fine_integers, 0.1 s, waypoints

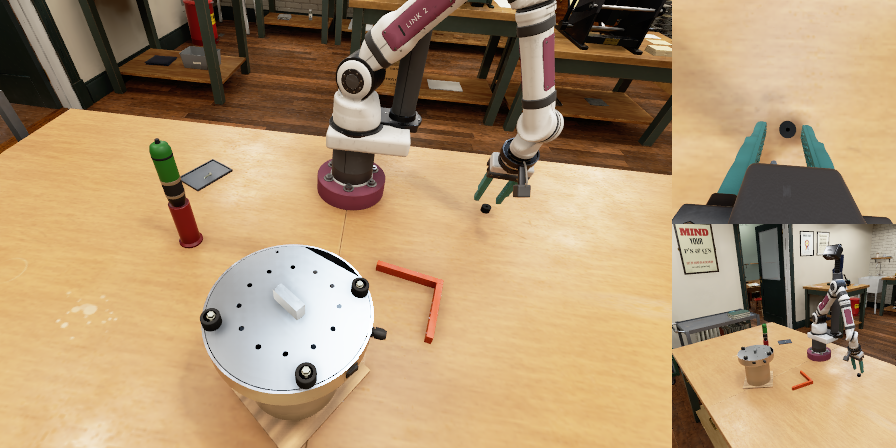R 25 332 45, -34 2 -94, 7 100 0, 39. Camera 715 33 552, -72 -6 -69, -13 99 5
2524,33202,4546,-1000,-27926,-180,3916

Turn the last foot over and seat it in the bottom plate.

2513,33205,4433,-982,-27790,-231,4216
